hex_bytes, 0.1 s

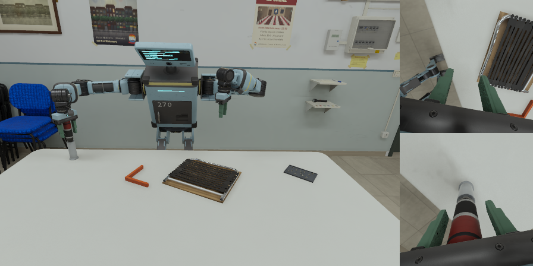R -705 496 1160, 0 100 0, -45 0 -90, 64. L 132 379 1191, 0 100 0, -43 0 -90, 44. Base. Camera 654, 1 38 92, 100 -2 0

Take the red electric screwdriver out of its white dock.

7FE7FD8078008008006B88008008008008008009A9800800800
